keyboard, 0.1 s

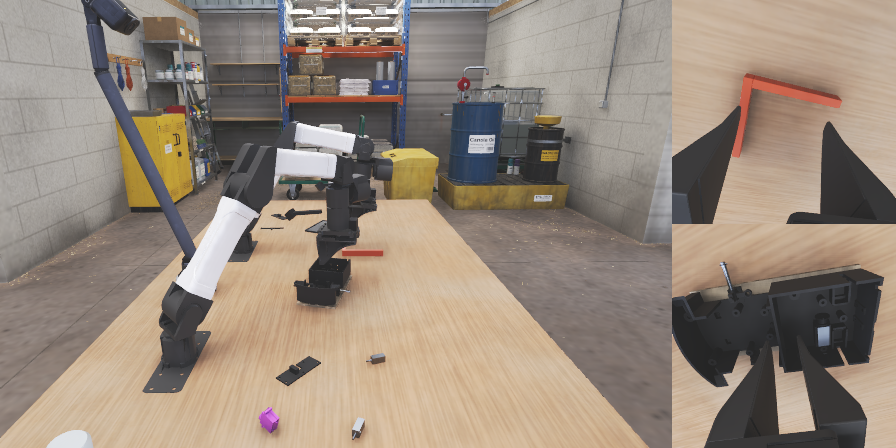R -38 411 1021, 2 100 1, 19 -1 98, 24. L 24 393 1306, -8 100 0, -3 -1 100, 75. Camera 498, 0 30 96, 100 1 0

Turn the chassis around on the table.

R> a1 f2 s1
